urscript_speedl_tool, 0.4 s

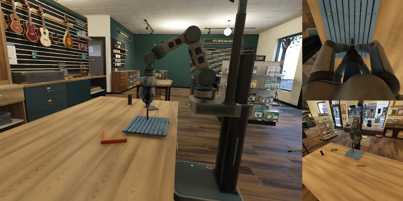R -14 218 1013, 0 100 -1, -57 0 82, 25, tips 0 -23 155, 22 0 156, 0 21 155, -22 0 156. Base. Camera 398, 1 21 98, 100 -4 0

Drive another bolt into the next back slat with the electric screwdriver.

speedl(in_tool([-0.186, 0.073, -0.008, 0.00, 0.00, 0.00]), a=5)
rq_move(239)
set_thumb([0.000, 0.000, 0.000])
set_index([0.000, 0.000, 0.000])
set_middle([0.000, 0.000, 0.000])
set_ring([0.000, -0.003, 0.000])
set_base([0.000, 0.000, 0.000])
